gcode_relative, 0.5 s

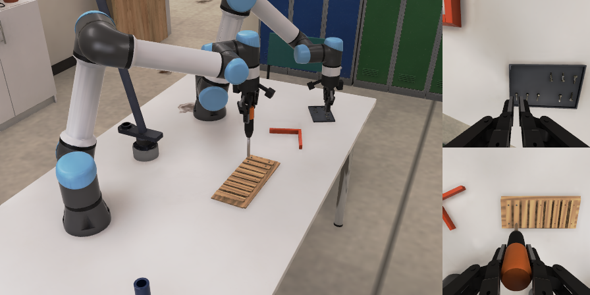R 393 106 217, 2 1 -100, -2 -100 -1, 33. L 555 583 66, 2 -5 -100, -47 88 -6, 8. Camera 1014 -1300 1013, -40 76 -52, 89 45 -2

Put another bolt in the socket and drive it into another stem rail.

T1 G91 G1 X0.0 Y0.0 Z0.0 A0.0 B0.0 C0.0 S14.7
T2 G91 G1 X7.3 Y24.2 Z-13.2 A2.5 B0.9 C-3.7 S9.0
